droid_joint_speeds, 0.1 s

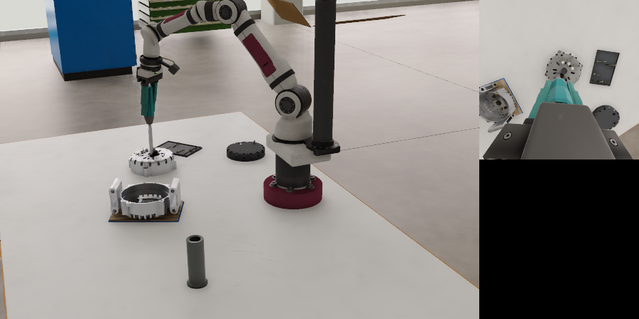R joints 49 32 81 -19 68 -19, 326 -369 965, 10 -11 -99, -75 -66 0, 31. Camera 748 1583 1561, -32 -87 -36, -93 36 -2

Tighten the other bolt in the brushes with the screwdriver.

[0.00, 0.00, 0.00, 0.00, 0.00, 0.00, 0.74]
